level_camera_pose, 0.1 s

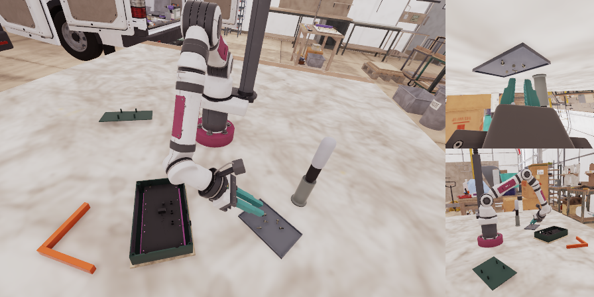R 138 445 324, 81 59 7, 2 -13 99, 14. Camera 1258, 6 62 78, 99 -10 0
R534611331581559507502487599014

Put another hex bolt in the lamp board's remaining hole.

R539615330584555501501497600014
